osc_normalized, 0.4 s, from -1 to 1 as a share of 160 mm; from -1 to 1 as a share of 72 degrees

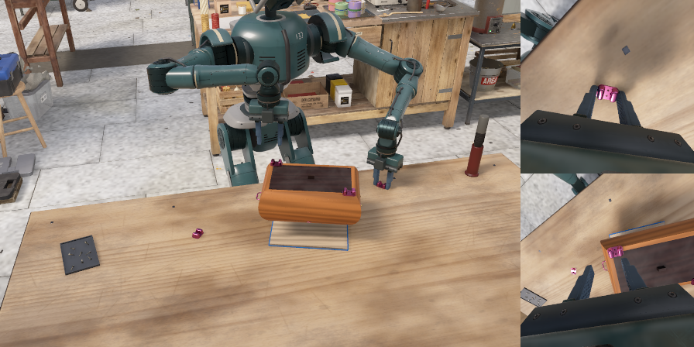R 420 -200 272, 0 0 -100, 54 84 0, 50. L 449 216 12, 0 0 -100, 90 44 0, 36. Base. Camera 1642 -782 994, -78 35 -53, 42 91 -3

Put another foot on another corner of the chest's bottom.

[0.000, 0.000, 0.000, 0.000, 0.000, 0.000, 0.09, 0.001, -0.001, 0.100, -0.001, 0.001, 0.006, 1.00, 0.000, 0.000, 0.000]
